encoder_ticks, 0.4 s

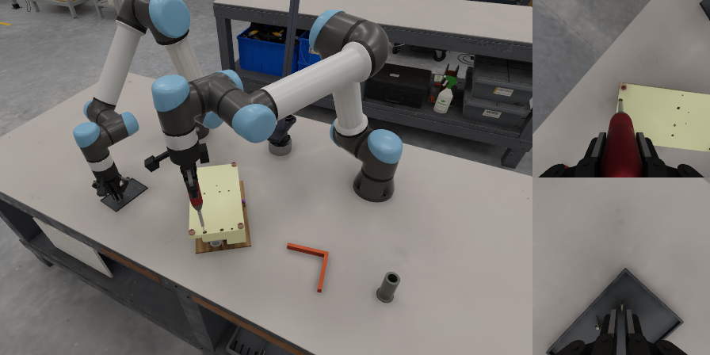R joints -14 14 125 139 90 131, 539 -405 37, 0 0 -100, 57 -82 0, 8. L joints 26 20 74 94 89 -21, 570 17 296, 0 -1 -100, -73 -68 1, 33. Camera 1020 484 911, -63 -35 -69, -46 89 -2
1885,2213,3467,3626,3072,3541,8,2346,2273,2891,3116,3065,1812,33

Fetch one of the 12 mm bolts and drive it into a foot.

1884,2224,3472,3644,3072,3540,9,2346,2274,2908,3134,3065,1812,24
